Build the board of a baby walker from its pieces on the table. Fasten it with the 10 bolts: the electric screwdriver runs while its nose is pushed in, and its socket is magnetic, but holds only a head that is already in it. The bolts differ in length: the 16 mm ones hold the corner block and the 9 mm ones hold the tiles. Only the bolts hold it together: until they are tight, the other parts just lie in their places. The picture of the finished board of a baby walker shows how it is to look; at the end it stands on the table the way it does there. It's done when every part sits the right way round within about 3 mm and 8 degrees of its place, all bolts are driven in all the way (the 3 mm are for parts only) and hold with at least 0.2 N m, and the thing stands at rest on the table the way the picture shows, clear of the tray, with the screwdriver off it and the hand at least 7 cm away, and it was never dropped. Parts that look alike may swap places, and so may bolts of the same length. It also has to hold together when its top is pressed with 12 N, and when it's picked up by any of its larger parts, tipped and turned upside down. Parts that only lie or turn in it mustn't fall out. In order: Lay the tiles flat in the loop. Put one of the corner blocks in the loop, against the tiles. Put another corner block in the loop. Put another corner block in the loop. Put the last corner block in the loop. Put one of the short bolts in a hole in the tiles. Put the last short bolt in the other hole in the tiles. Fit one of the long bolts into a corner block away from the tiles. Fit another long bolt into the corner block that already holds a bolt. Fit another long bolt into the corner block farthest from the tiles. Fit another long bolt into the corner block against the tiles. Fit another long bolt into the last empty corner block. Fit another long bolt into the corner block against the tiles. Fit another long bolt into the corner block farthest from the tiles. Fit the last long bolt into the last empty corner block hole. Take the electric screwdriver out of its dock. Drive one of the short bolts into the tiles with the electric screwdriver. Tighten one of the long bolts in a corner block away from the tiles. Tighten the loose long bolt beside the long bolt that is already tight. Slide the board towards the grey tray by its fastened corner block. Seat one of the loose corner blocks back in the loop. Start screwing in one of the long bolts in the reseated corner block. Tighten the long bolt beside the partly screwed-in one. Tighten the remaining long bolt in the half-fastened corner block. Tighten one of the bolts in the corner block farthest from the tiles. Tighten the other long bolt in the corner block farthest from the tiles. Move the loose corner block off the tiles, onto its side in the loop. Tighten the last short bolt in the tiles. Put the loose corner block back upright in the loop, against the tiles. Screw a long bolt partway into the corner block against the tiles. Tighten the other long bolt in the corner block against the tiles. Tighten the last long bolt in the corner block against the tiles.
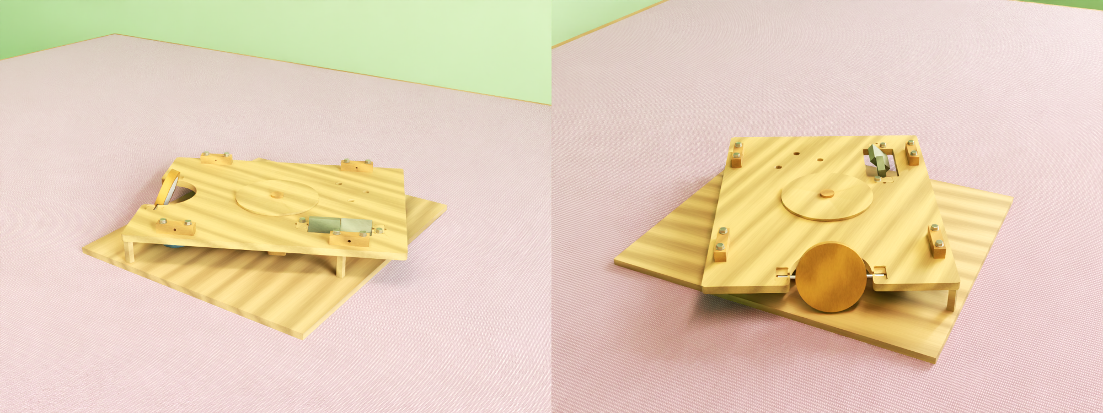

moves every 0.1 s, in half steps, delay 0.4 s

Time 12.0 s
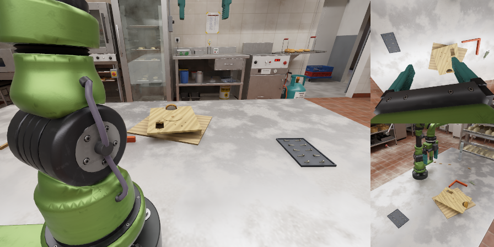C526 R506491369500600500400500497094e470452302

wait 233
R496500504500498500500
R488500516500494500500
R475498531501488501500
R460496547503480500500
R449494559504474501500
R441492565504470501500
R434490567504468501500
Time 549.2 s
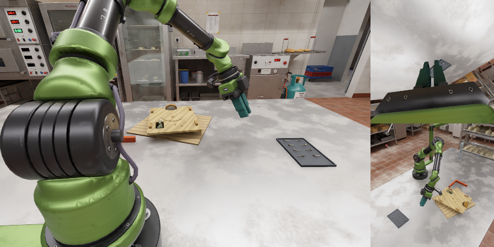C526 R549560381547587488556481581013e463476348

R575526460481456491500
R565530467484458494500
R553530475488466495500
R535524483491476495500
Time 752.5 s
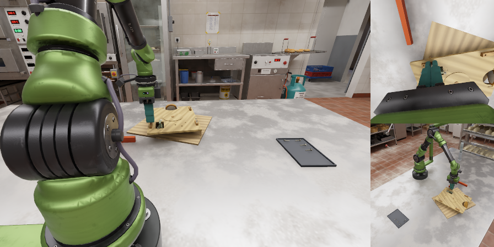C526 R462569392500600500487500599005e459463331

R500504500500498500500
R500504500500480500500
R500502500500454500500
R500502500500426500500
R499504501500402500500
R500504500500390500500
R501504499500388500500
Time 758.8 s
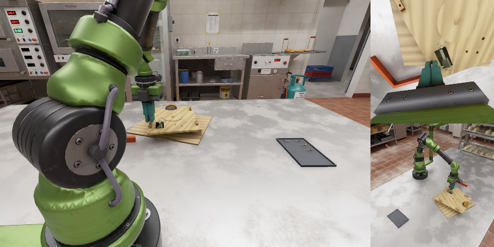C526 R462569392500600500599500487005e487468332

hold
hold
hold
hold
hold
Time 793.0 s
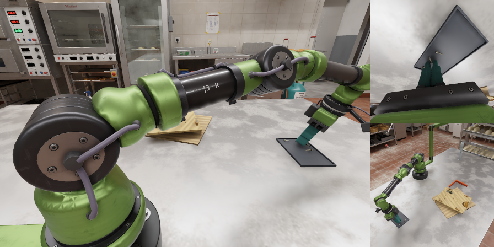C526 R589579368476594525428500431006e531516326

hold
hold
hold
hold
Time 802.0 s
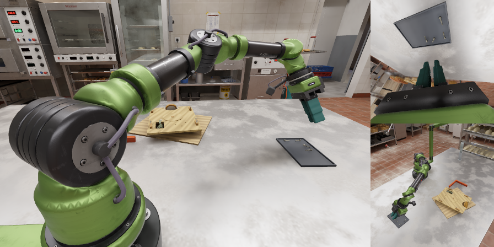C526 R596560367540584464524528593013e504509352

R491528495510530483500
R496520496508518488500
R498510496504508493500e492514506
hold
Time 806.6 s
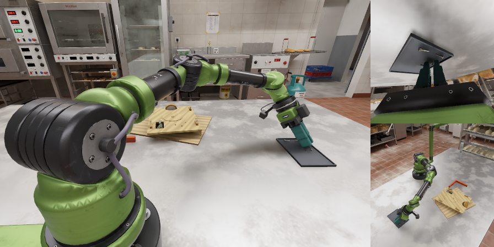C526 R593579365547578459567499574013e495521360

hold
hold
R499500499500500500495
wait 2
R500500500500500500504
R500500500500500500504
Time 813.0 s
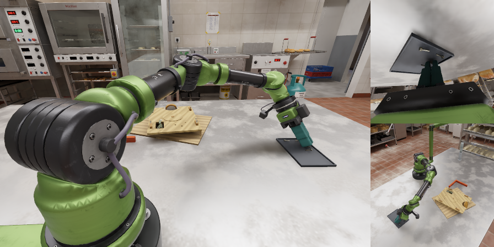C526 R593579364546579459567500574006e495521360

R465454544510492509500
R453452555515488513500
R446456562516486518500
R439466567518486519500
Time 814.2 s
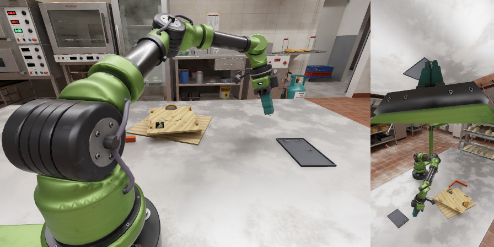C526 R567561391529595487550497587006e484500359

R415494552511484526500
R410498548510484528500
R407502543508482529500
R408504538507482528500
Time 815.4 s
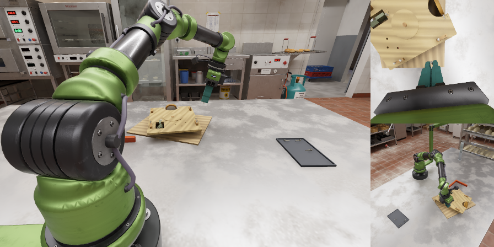C526 R512560421471595507516498599006e479495358

R405510506494482530500
R412514504494482527500
R422516502495484523500
R439512501497490519500
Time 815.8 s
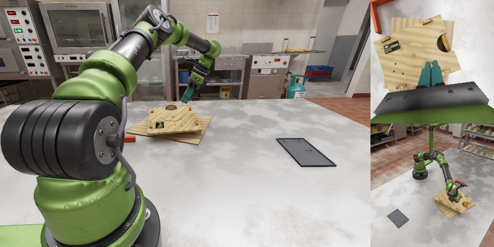C526 R490561424451587502504500600006e476497360

R462508500498494511500
R482504499499496507500
hold
R500500500
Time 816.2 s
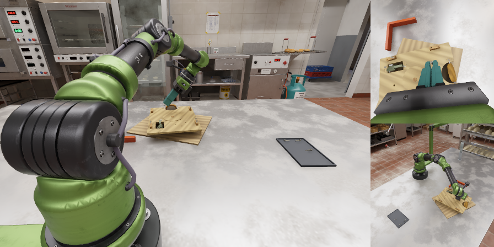C526 R471564425435576491490503599006e475503362

hold
hold
R500500500
hold
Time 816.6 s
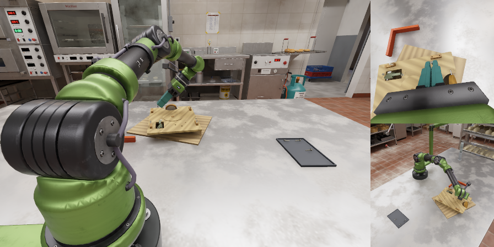C526 R466565425431571488487503599006e474506363

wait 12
R496500499
R490502499
R487502499
R489502498
R489502498
R489504498
R490504499
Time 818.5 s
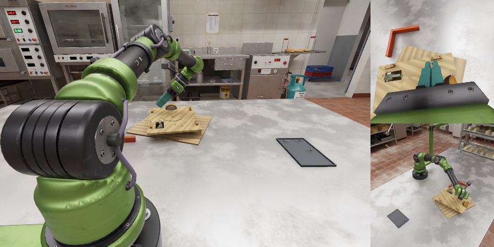C526 R464566425431571488487503599006e474505363

R490502499
R489504498
R487506499
R490508499
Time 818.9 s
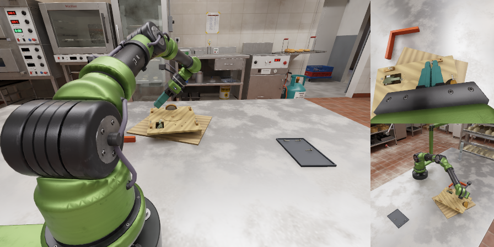C526 R462566425431571488487503599006e472504363

R494508500
R497506500
R499504499
R500504500
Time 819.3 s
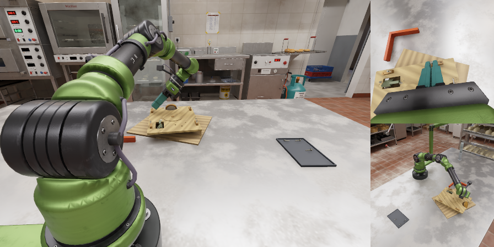C526 R460567424431571488487503599006e470503363

R500502500
R500502500
R500502500
R500504500
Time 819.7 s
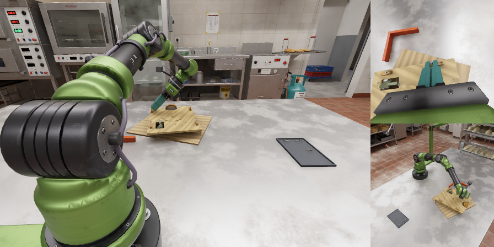C526 R459568424431571488487503599006e469503363

R500504500
R500504500
R501504501
R501504501
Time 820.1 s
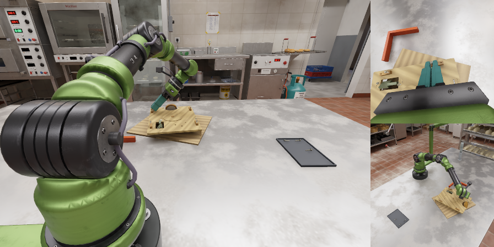C526 R459569424431571488487503599006e469504363

R501504501
R500504500
hold
R500500500
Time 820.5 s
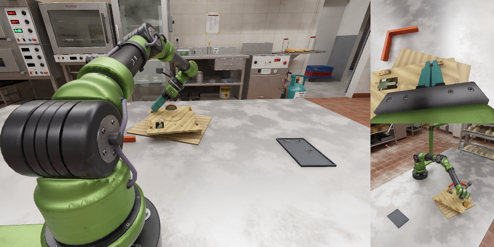C526 R459570424431571488487503599006e470504363

hold
hold
hold
R500500500500500500514
R500500500500500500505
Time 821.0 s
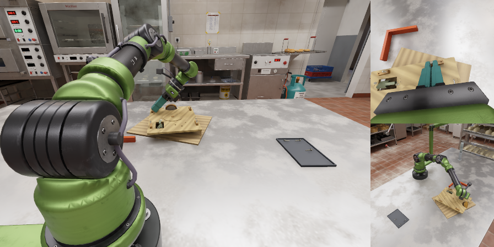C526 R459570424431571488487503599006e470505363

hold
hold
hold
hold
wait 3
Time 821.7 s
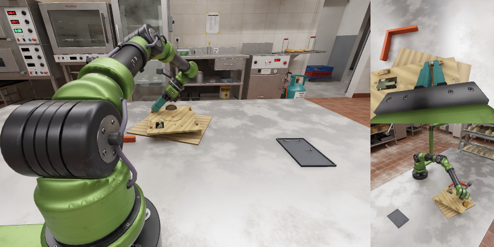C526 R459570424431571488487503599011e470505363

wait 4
R500500500501500496500
R500500500501500490500
R497498500503500481500e466482496
R497498500504500471500
R497498500506500467500
R497498500505498464500
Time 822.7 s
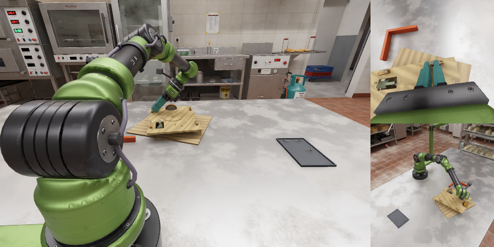C526 R459570424432572489487503599011e469504363

R497498500505498464500
R496498502507500463500
R497498500507500463500
R497498500505498464500
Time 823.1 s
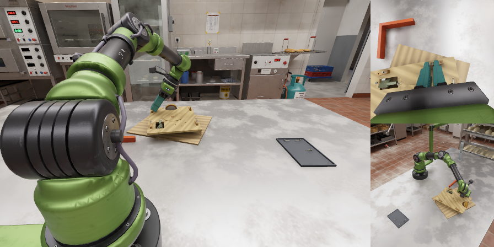C526 R459570424446584491488503599011e460499361

R497498500505500464500
R496498499505500464500
R497496497506500470500
R499498499503500479500
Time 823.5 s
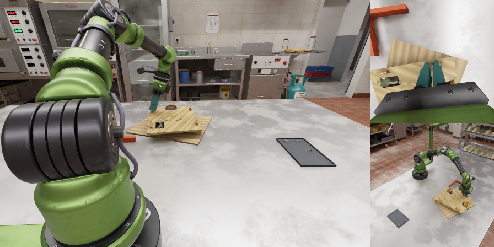C526 R458569425470595495487501599011e448493357

R500498500501500487500
hold
hold
hold
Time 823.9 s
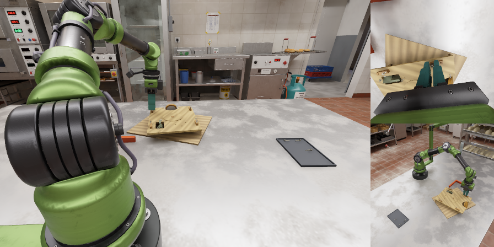C526 R458569424494600499487500599011e437492353

hold
hold
hold
hold
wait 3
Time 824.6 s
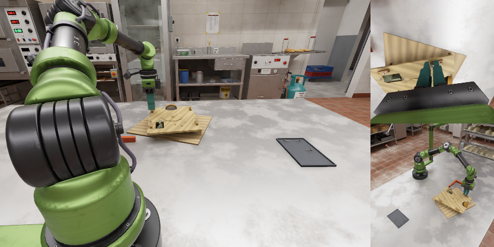C526 R458569424500600500487500599011e435492352

hold
hold
hold
hold
hold
R500502500
hold
R500502500
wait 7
R501500499
R500502497
hold
hold
hold
hold
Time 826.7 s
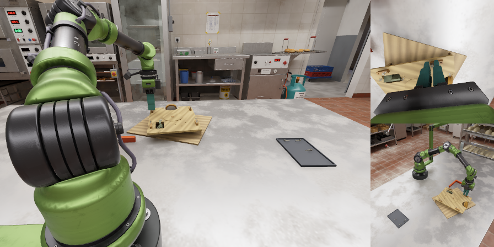C526 R458569424500600500487500599011e435492353

R500500500500500500497
R500500500500500500508
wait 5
R500500500500500500497
hold
hold
hold
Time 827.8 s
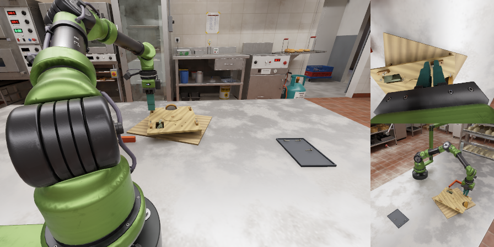C526 R458569424500600500487500599009e435492352

hold
hold
R500500500500500500508
hold
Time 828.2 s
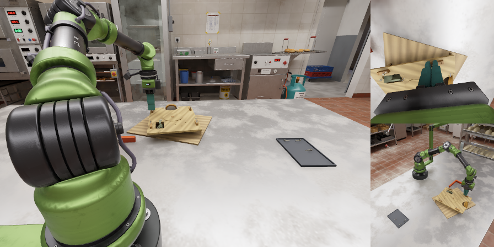C526 R458569424500600500487500599006e435492352

hold
hold
hold
hold
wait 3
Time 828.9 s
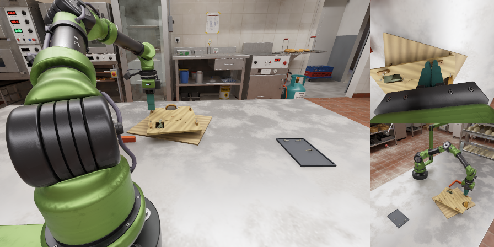C526 R458569424500600500487500599006e435492352

hold
R500500500500500500514
R500500500500500500504
hold
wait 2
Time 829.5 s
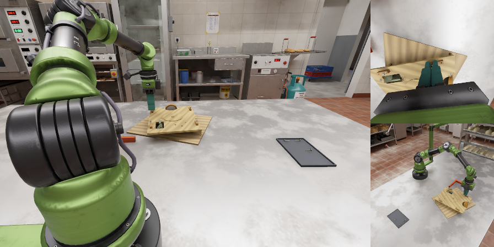C526 R458569424500600500487500599006e435492352

hold
hold
hold
hold
hold
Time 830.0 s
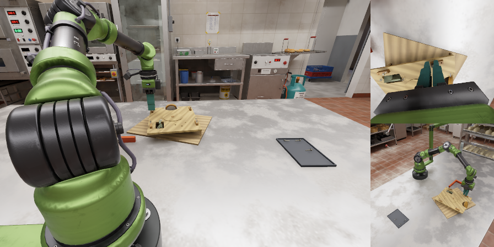C526 R458569424500600500487500599010e435492352

hold
hold
hold
hold
R501500501
R503500503
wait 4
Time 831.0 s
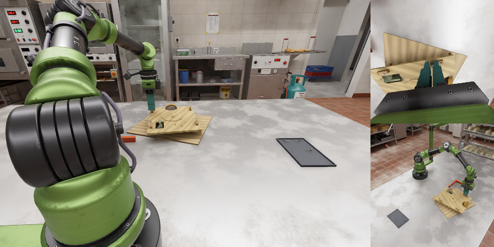C526 R458569424500600500487500599010e435492352

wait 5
R499498499
hold
R500500500
hold
R500500500500500500497
hold
R500500500
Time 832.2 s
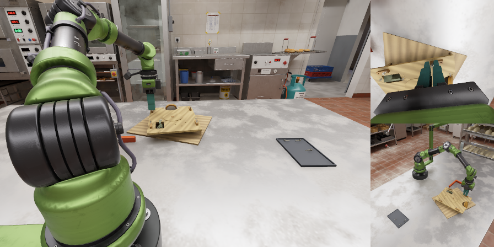C526 R458569424500600500487500599010e435492352

hold
hold
hold
hold
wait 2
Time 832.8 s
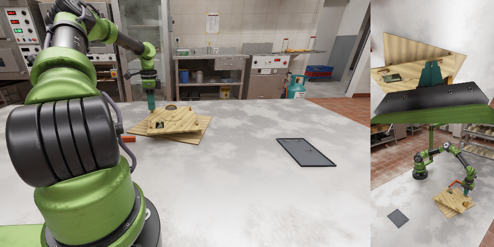C526 R458569424500600500487500599005e435492353

hold
hold
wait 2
R500500500500500500497
R499502499
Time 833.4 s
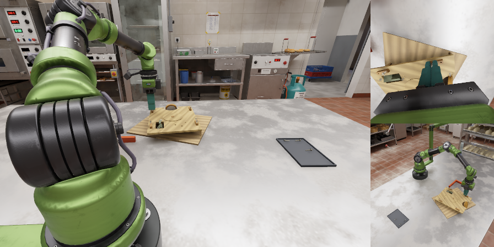C526 R458569424500600500487500599005e435492353

R499502499500492500500
R499502499500472500507
R499502501500448500500e506494500
R499502501500420500500
R499502499500400500500
R499502499499392501500
R500502497499392501500
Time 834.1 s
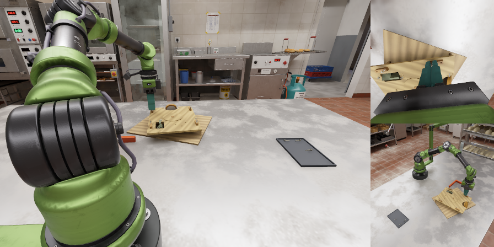C526 R458569424500600500479500598005e435492352

R501502499500392500500
R503502500500392500500e521488498
R503502500500392500500
R504502501500390500500
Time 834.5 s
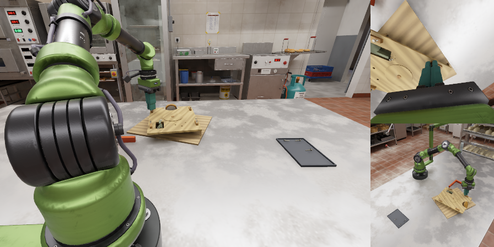C526 R457569424500600500422500563005e440488352

R503502500500390500500
R501502501500398500500
R500502500500418500500
R500502500500444500515
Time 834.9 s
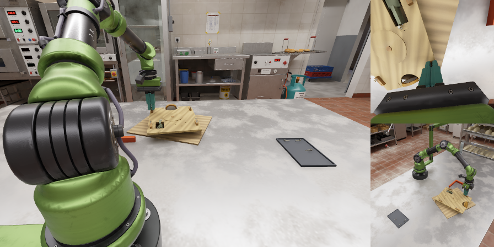C526 R458569424500600500401500488005e445485352

R500502500500472500507
hold
hold
hold
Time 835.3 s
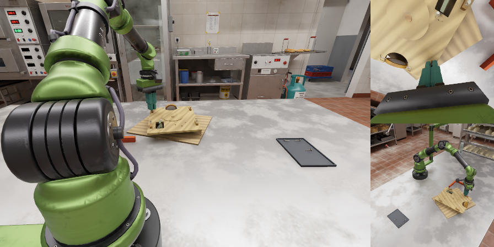C526 R458569424500600500434500425005e451484352

hold
R500500500501494499500
R499498501501474499500
R499498501500450500500
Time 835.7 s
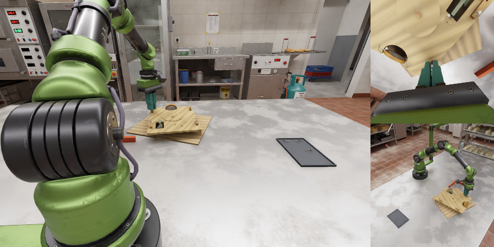C526 R458569424500600500444500417012e452483352

R500498500500422500500
R501500499500402500500e517496499
R500500500500394500500
R500500500500394500500
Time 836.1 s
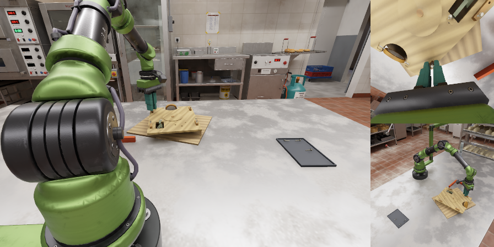C526 R457569424500600500450500413012e452483352

R500500500500394500500
R500500500500400500500
R500500500500420500500
R501500501500444500500
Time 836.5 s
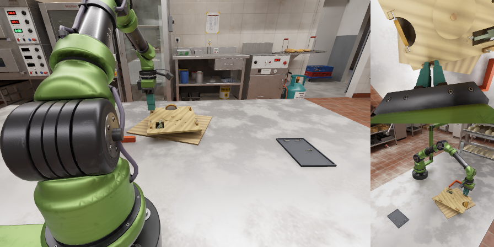C526 R457569424500600500514500401012e456482352

R500500500500472500500
hold
R500500500
hold
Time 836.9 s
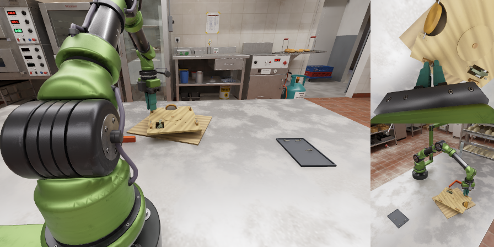C526 R457569424500600500575500434012e461482352

hold
R500500500500500500497
hold
R500500500500500500508
hold
R500500500500500500497
R500500500500500500497
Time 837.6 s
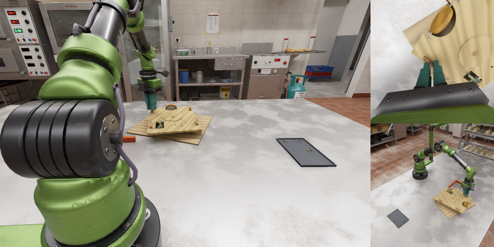C526 R458569424500600500582500443012e461482352

hold
hold
hold
hold
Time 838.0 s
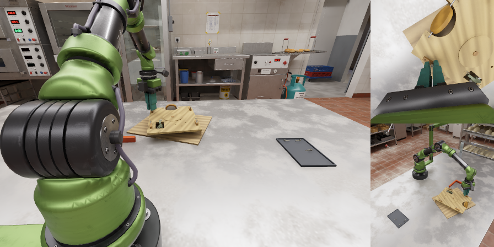C526 R458569424500600500582500443010e461482352

hold
hold
hold
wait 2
R500500500500500500503
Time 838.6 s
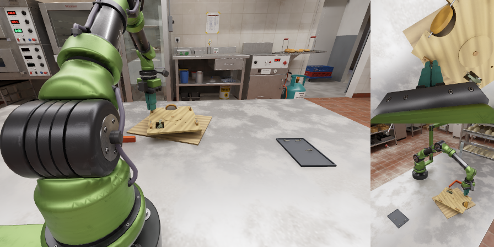C526 R458569424500600500582500443006e461482352

hold
hold
hold
hold
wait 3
